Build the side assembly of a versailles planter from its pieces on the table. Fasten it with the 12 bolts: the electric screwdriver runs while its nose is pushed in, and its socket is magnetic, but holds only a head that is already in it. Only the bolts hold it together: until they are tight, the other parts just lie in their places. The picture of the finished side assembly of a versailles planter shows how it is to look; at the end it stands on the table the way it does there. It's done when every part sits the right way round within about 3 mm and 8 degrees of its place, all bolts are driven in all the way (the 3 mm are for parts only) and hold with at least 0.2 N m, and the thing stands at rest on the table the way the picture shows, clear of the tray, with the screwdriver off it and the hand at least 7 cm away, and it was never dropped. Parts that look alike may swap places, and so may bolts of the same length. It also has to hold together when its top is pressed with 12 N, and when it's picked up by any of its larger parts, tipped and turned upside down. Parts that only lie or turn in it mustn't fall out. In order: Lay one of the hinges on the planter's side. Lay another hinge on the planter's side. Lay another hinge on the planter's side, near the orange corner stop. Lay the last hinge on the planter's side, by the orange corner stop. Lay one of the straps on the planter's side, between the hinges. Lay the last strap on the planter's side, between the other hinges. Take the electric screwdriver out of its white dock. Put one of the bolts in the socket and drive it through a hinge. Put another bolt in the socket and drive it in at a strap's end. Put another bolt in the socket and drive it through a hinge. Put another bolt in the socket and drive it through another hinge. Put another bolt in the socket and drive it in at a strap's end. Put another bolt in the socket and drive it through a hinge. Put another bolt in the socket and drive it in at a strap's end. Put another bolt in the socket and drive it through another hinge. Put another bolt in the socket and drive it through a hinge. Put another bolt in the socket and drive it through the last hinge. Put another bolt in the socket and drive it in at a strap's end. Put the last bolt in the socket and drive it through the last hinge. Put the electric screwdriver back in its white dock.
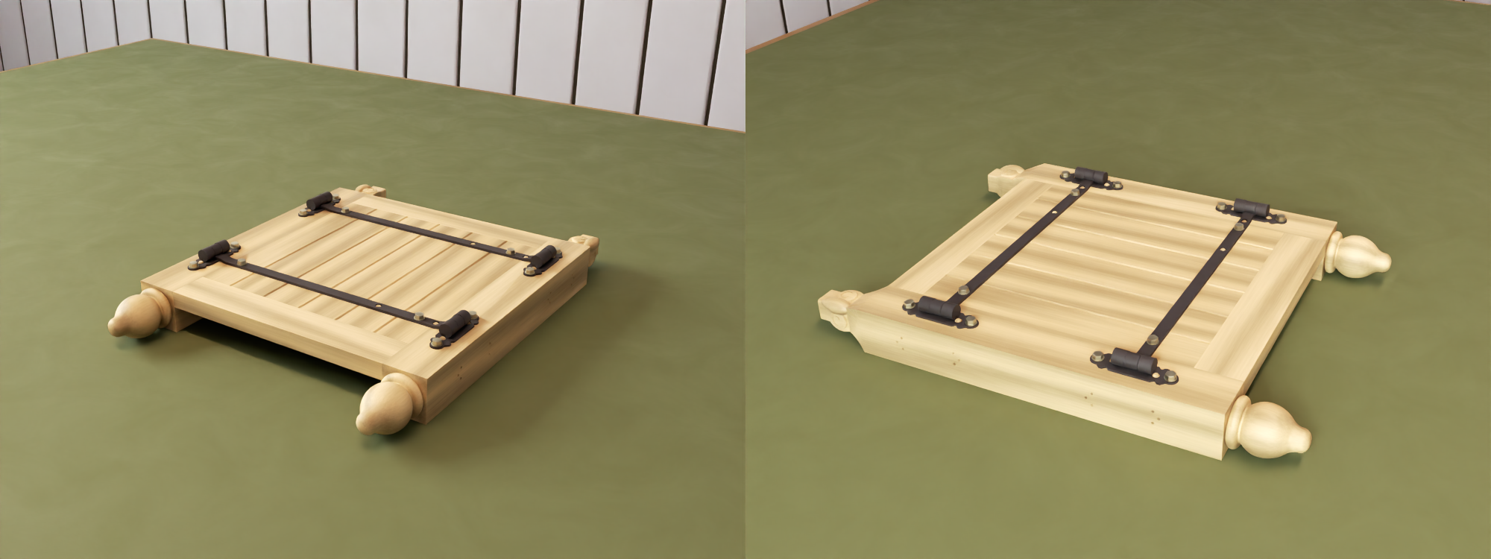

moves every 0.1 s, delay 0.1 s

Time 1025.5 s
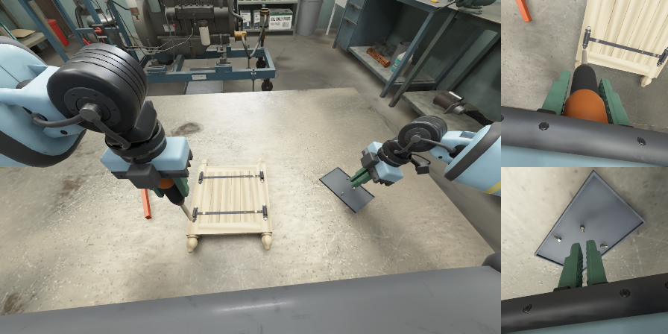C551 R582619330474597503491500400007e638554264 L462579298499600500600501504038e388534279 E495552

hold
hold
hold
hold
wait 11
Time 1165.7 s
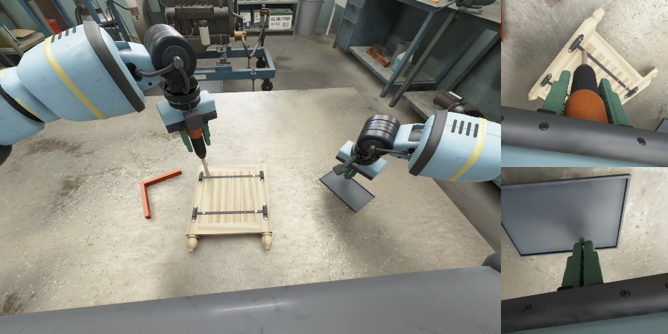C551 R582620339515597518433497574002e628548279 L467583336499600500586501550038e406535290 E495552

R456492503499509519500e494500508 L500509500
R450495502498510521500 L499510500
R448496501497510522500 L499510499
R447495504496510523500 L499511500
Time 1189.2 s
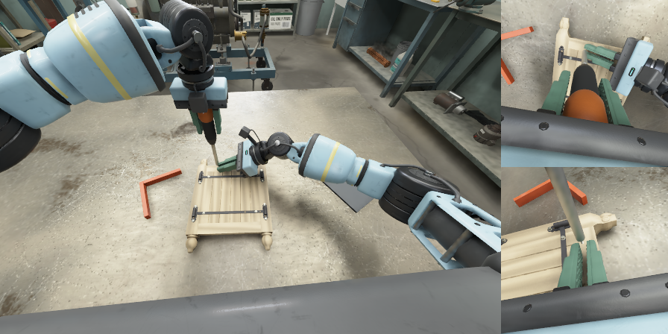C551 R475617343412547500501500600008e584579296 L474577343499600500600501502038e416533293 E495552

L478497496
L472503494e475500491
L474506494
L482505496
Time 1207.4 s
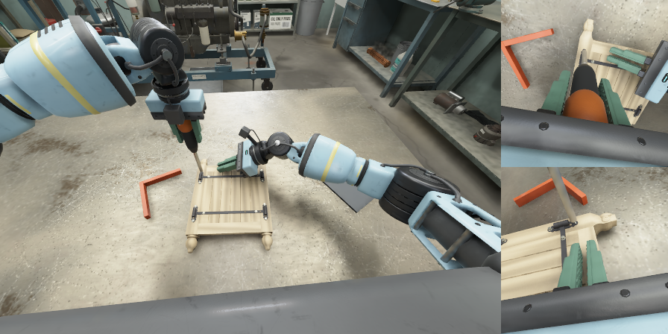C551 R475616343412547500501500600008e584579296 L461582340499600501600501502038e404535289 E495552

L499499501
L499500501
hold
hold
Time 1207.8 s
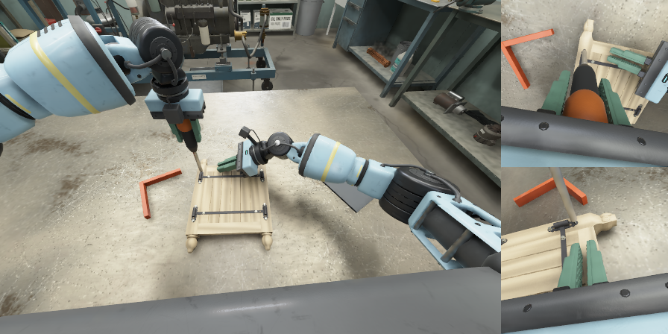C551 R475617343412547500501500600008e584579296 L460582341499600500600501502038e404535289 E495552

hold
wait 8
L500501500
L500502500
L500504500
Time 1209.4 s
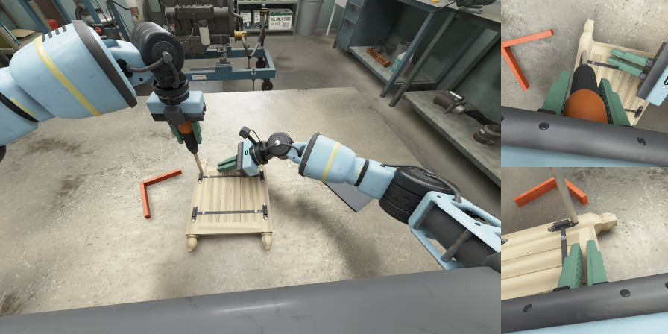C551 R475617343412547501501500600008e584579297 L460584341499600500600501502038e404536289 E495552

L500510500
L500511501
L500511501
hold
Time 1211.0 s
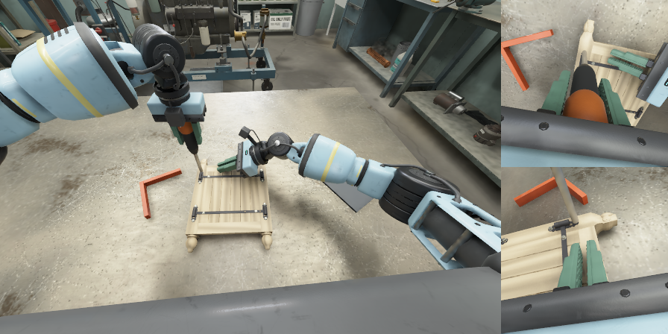C551 R475617343412547500501500600008e584579297 L460584341499600500600501502038e404536289 E495552

hold
hold
hold
hold
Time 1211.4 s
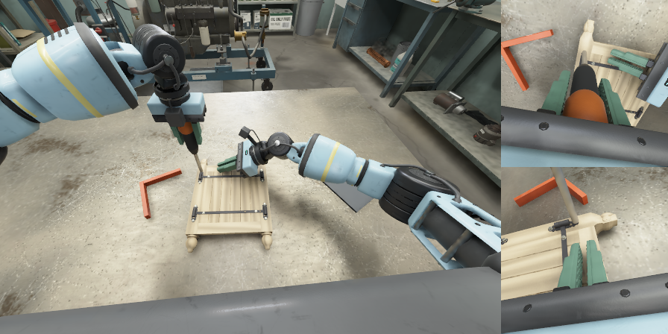C551 R475617343412547500501500600008e584579297 L460584341499600500600501502038e404536289 E495552

hold
hold
hold
hold
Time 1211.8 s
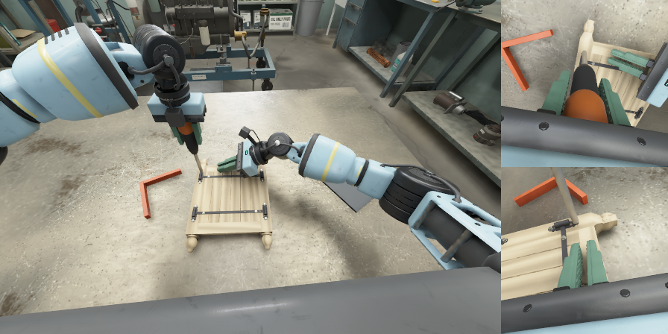C551 R475617343412547500501500600008e584579297 L460584341499600500600501502038e404536289 E495552

hold
hold
hold
hold
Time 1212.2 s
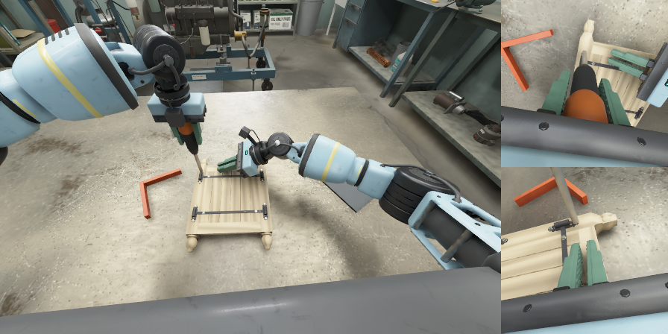C551 R475617343412547500501500600008e584579297 L460585341499600500600501502038e404536289 E495552

hold
hold
hold
hold
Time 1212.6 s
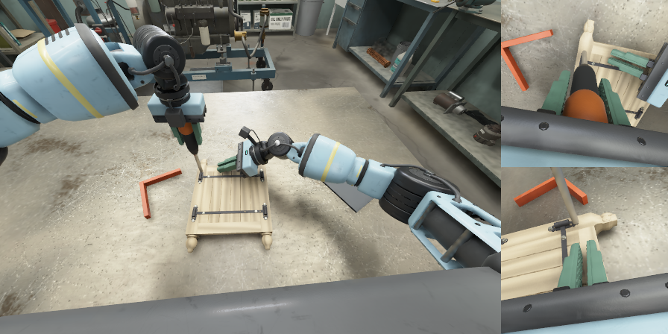C551 R475617343412547500501500600008e584579297 L460585341499600500600501502038e404537289 E495552

hold
hold
hold
hold
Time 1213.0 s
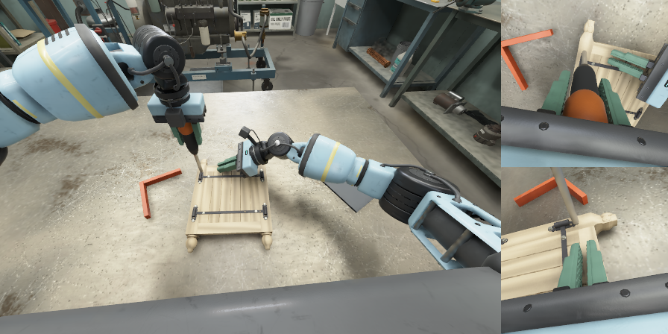C551 R475617343412547500501500600008e584579297 L460585341499600500600501503038e404537289 E495552

hold
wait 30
L500505500
L501501500
L501493500
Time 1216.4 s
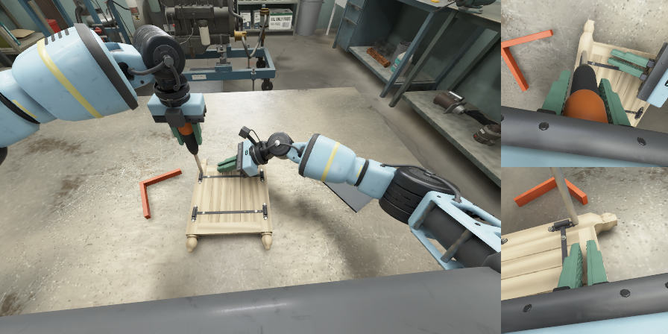C551 R475617343412547500501500600008e584579297 L460584341499600500600501502038e404536289 E495552

L501484500
L502477500
L502476500
L501481500
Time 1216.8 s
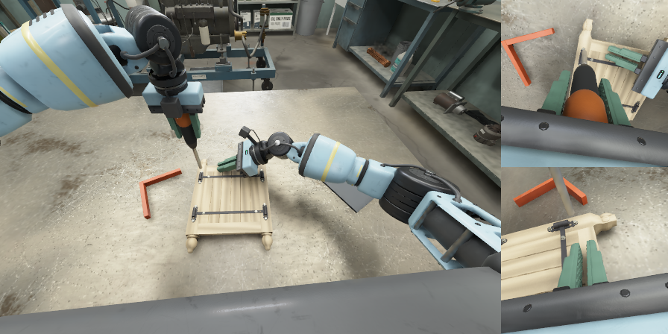C551 R475616342412547500501500600008e584579296 L461577340500600500600500502038e404533289 E495552

L500486500
L500492500
hold
hold
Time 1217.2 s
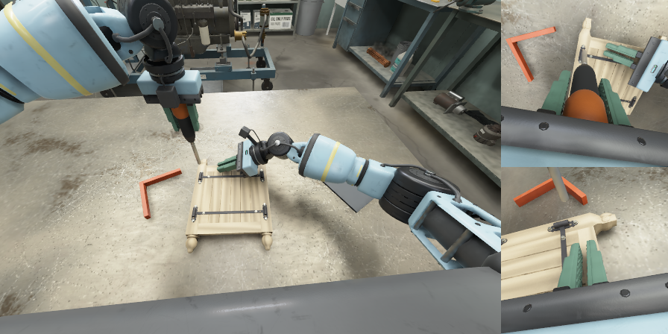C551 R475617343412547500501500600008e584579296 L461572340499600500600501502038e405531289 E495552

hold
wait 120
R504502500 L499499500
R509499500 L498498500
R517493500 L496496500
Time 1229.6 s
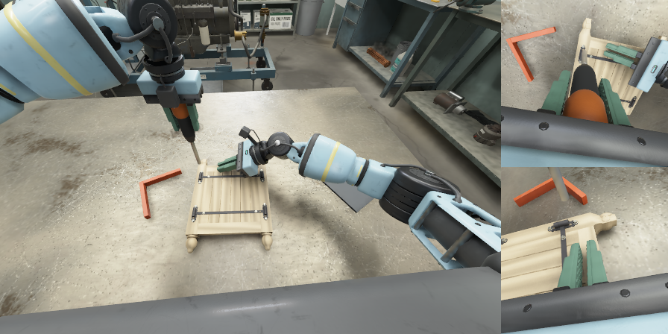C551 R475616343412547500501500600008e584579296 L461572340499600500600501502038e405531289 E495552

R525485500 L494495500
R532479499 L493494500
R536478497 L493494500
R538478495 L492494500
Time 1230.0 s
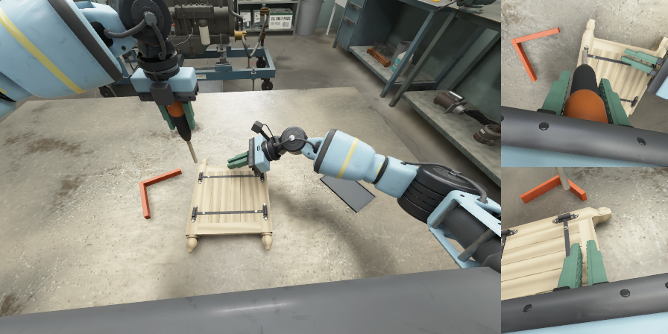C551 R486611342412548501501500600008e594575295 L459571340499600500600501502038e404530288 E495552

R539478493 L491495499
R539479491 L491494499
R539480490 L493494499
R539481490 L494493499
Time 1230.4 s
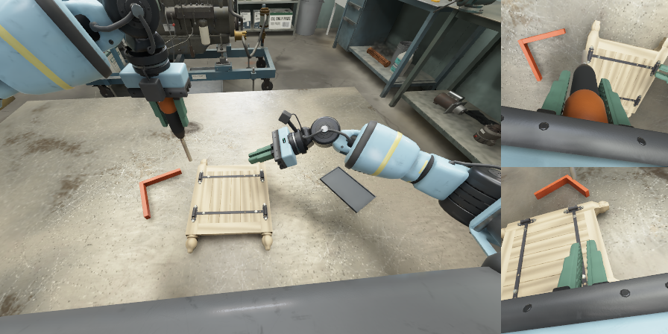C551 R503601340412548501501500600008e609570289 L455568340499600500600501502038e401529287 E495552

R538482489e529485481 L493493498
R535484489 L493493499
R531485490 L494494499
R524489493 L495496500
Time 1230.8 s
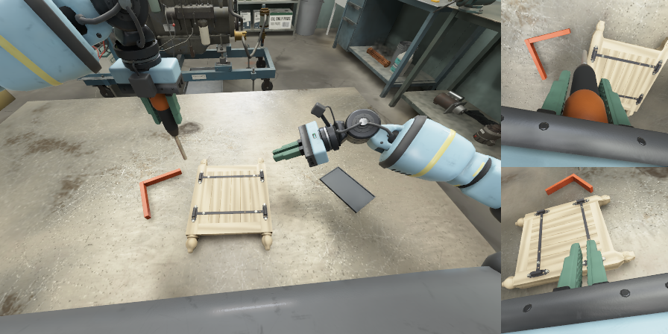C551 R520593335412548501501500600008e622565281 L452566340499600500600501502038e399528286 E495552

R516491496 L497497500
R508495497 L498498500
R503498499
hold
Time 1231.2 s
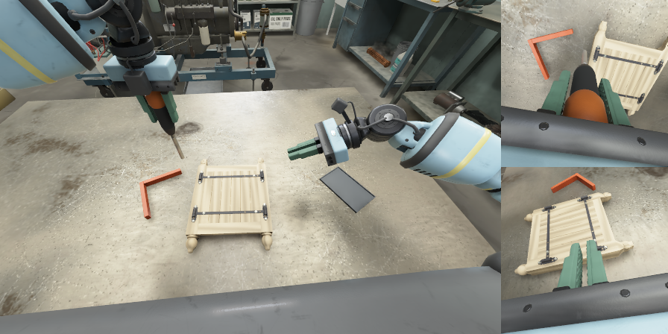C551 R527589333412548500501500600008e627562276 L450565340499600500600501502038e399528285 E495552

hold
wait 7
B500502500
B499504500
B498507500
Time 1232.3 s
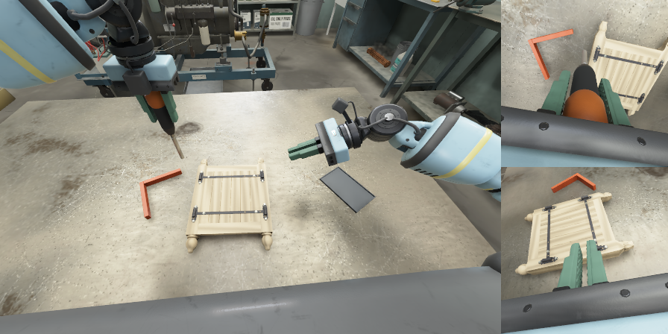C551 R527590333412548500500500600008e627562276 L450565340499600500600501502038e398528285 E495552

B497510500
B496514500
B495517500
B494519500
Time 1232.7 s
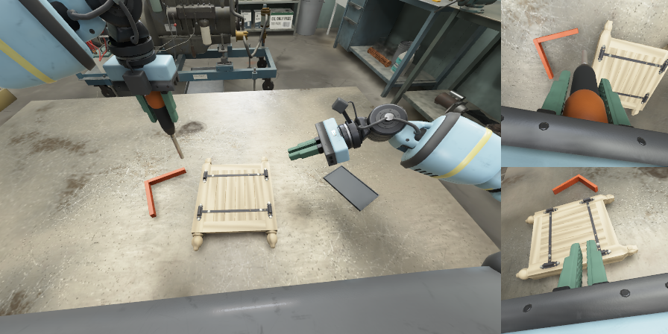C553 R527592329412548500500500600008e627565272 L450568336499600500600501502038e398531281 E495552

B494521500
B493524500
B493526500
B492528500
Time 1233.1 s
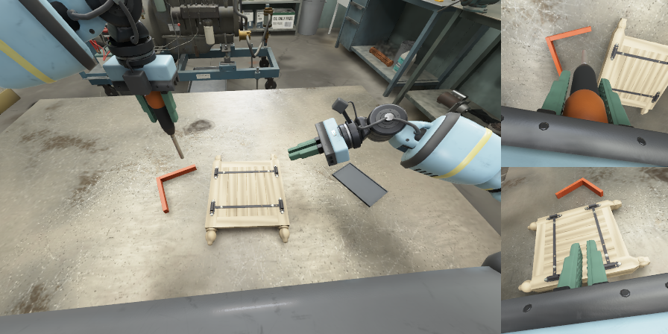C552 R521591329412548500500500600008e621564272 L444567336499600500600501502038e392529281 E495552

B491531500
B491532500
B490534501
B490535501
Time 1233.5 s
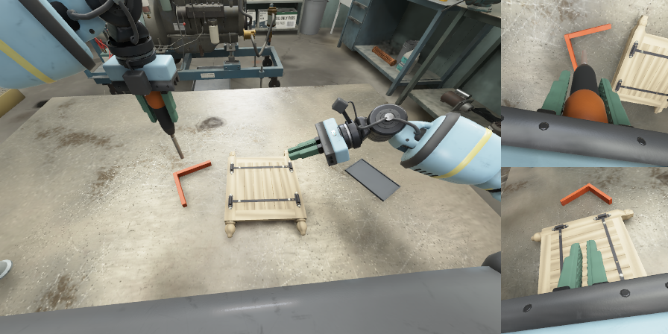C551 R528591336412548502502500600008e627563277 L451566344499600500600501500038e398529290 E495552

B490536500
B489537500
B489538500
B489539500
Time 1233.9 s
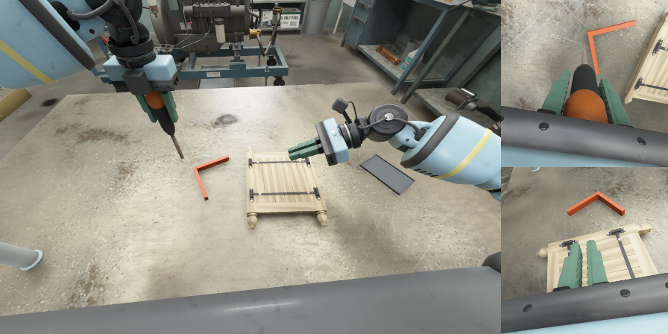C552 R522593327412548501502500600008e622566269 L445569335499600500600501501038e393531281 E495552

B489539500
B489539500
B489538500
B489538500
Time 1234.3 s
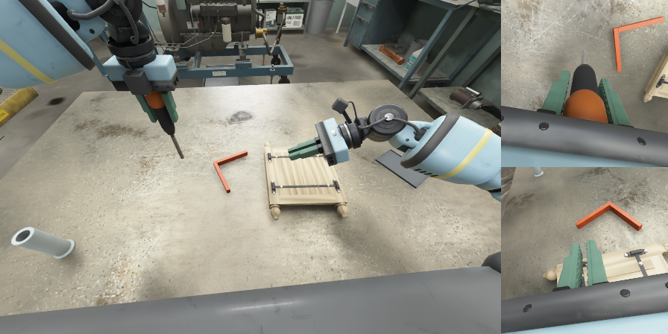C552 R525591324412548500501500600008e625564267 L447567332499600500600501502038e396530277 E495552

B489537500
B490536500
B490535500
B490534500
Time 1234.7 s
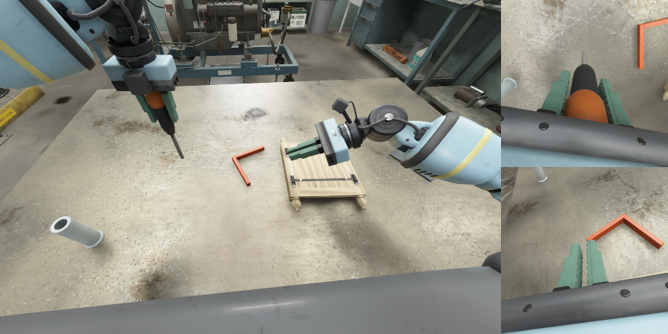C552 R522594328412548501502500600008e621566270 L444569336499600500600501501038e392532282 E495552

B491533501
B492531501
B492528500
B492526500
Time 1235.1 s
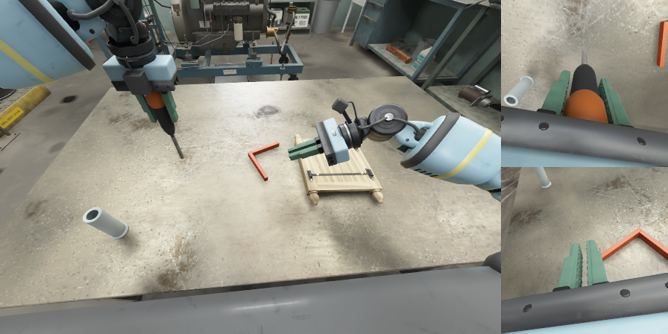C552 R525592329412548500501500600008e625564272 L447568336499600500600501502038e396530281 E495552

B493524500
B494522500
B495519500
B495516500
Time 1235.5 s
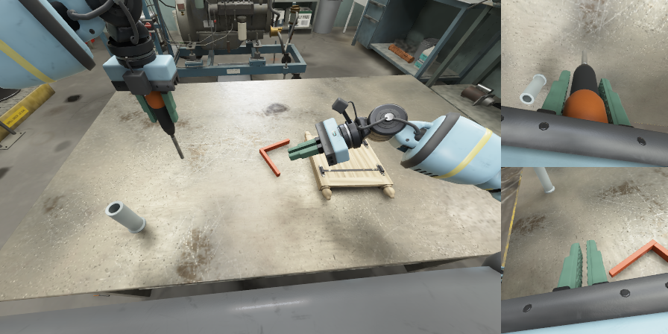C552 R526590331412548501501500600008e625563274 L448566339499600500600501501038e397529284 E495552

B496513500
B497511500
B498508500
B499504500
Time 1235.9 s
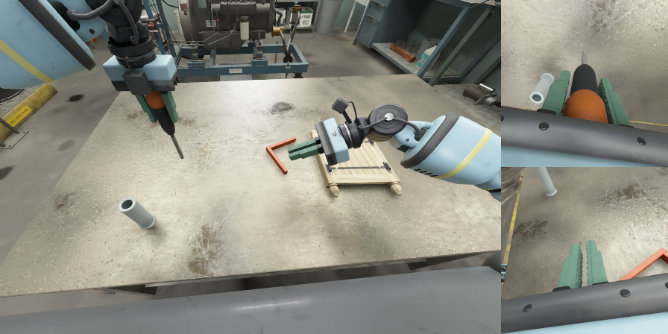C552 R526591330412548501502500600008e625564272 L449567338499600500600501501038e396530284 E495552

hold
hold
hold
hold
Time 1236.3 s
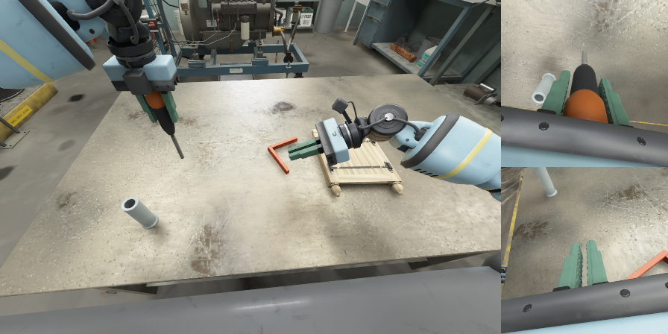C552 R529592331412548500500500600008e629564275 L451568338499600500600501503038e400530283 E495552

hold
hold
hold
hold
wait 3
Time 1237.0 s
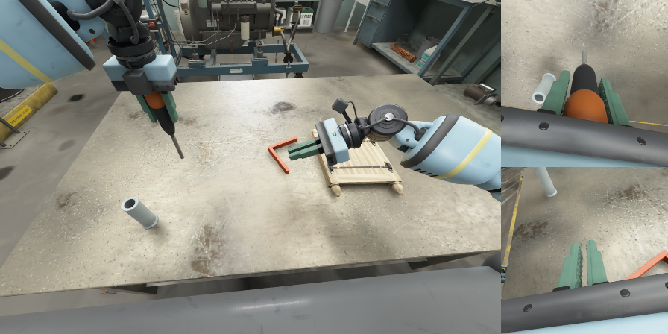C552 R529592331412548500500500600008e629564275 L451568338499600500600501503038e400530283 E495552

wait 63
L499497498500499500500
L497494494500496500500
L494491487500492500500e489492492
L490488478500488500500e482485485
Re500501500 L486484471500485500500
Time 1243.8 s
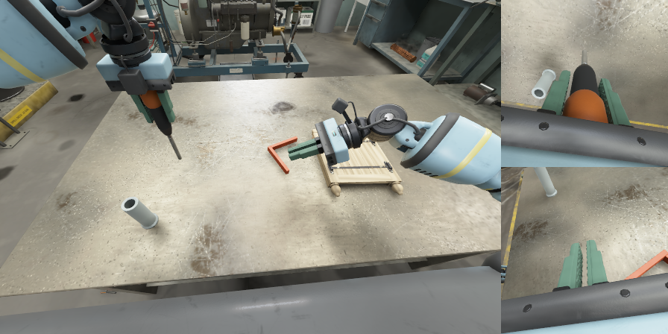C552 R529592331412548500500500600008e629564275 L450566335499600500600501509038e398529281 E495552

L484483467500481500500e475490479
L482484463499479500500
L481485460500478500500
L480494459499478500500
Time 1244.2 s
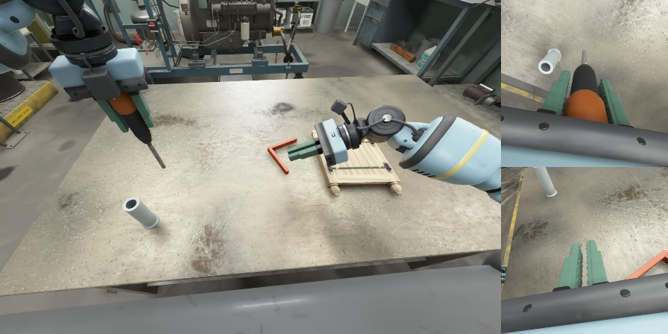C552 R527591330412548501501500600008e626563272 L442559321499600501594500534038e384523272 E495552

L480498460499478500500
L483502465499481500500
L487503472499485500500
L491503481499489500500
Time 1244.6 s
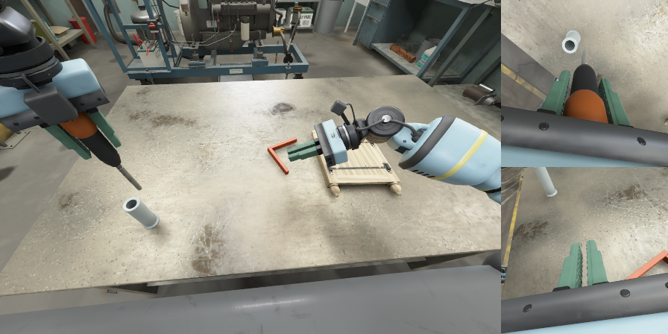C552 R527592330412548501501500600008e626564272 L433558304499600500578500562038e373524260 E495552

L496503490500494500500
L499502496
hold
hold
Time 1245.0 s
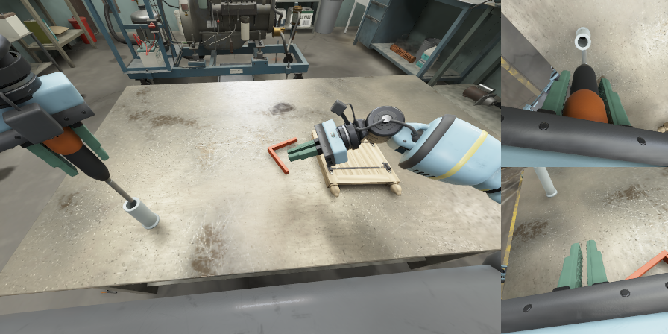C552 R527592330412548501501500600008e626564272 L431560298499600500571500570038e370526256 E495552

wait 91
L498502500
L495506501
L493513502
L492520503
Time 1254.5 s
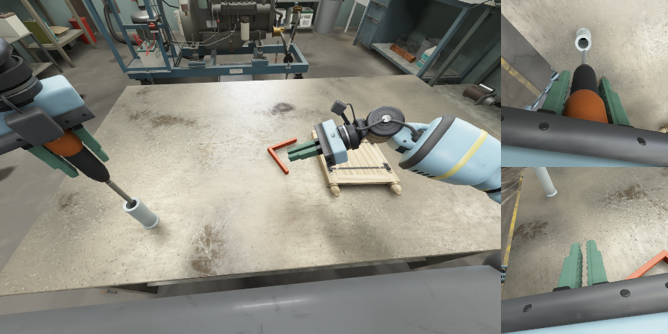C552 R527592330412548501501500600008e626564272 L430561298499600500571500570038e369526255 E495552

L493525503
L496528502
L498529501
L500528501
